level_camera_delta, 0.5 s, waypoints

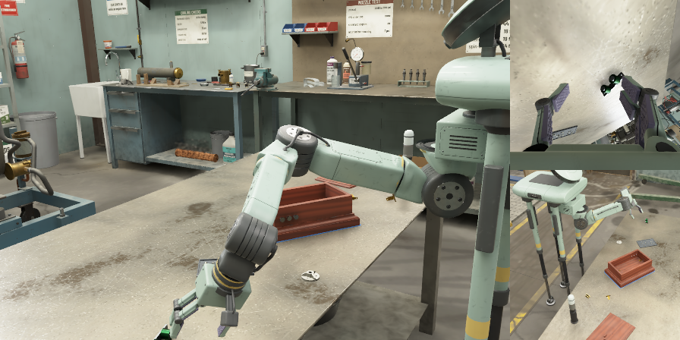R -124 532 812, -43 85 29, -89 -35 -31, 85. Base. Camera 1359, -1 27 96, 100 3 0

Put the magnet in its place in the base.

R473496516446575550507 B500500500
